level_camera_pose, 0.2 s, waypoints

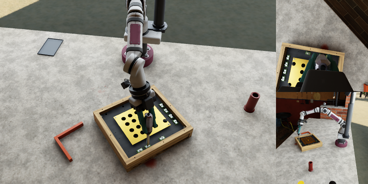R 41 785 560, 21 94 -27, -81 1 -59, 29. Camera 966, 0 73 68, 100 0 0
R510696390521594473419501441029

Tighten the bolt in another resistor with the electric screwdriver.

R510697390521594473419501441000
